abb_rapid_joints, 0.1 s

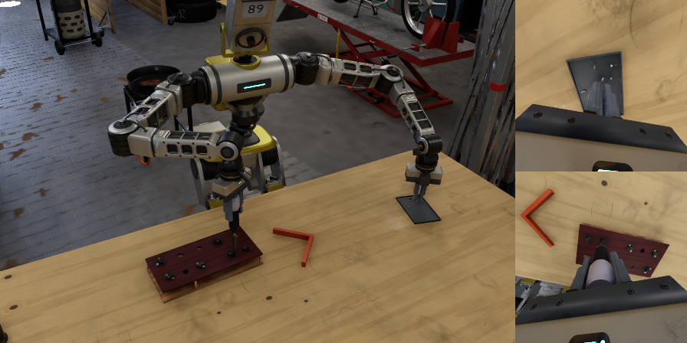R joints 85 51 -84 106 -93 92 25, 442 -214 964, 3 1 -100, 50 -87 0, 34. L joints 71 69 -96 76 -91 65 152, 430 476 797, 0 0 -100, 58 82 0, 7. Torso joints 417. Base. Camera 1428 -606 1794, -76 36 -55, 42 91 0
T_ROB_R: MoveAbsJ [85.5,50.7,-83.7,105.7,-92.9,91.8,24.8], vmax, fine, tool0;
T_ROB_R: g_MoveTo 34.0;
T_ROB_L: MoveAbsJ [70.8,68.7,-96.0,75.8,-90.8,65.0,152.2], vmax, fine, tool0;
T_ROB_L: g_MoveTo 7.4;
Set_torso [416.9];
Set_base [0.0,0.0,0.0];

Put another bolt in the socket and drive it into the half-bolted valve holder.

T_ROB_R: MoveAbsJ [85.2,50.8,-83.9,105.9,-93.2,91.5,24.9], vmax, fine, tool0;
T_ROB_R: g_MoveTo 0.0;
T_ROB_L: MoveAbsJ [69.8,68.4,-96.3,75.8,-91.3,63.4,152.6], vmax, fine, tool0;
T_ROB_L: g_MoveTo 8.7;
Set_torso [420.2];
Set_base [0.1,0.1,0.0];
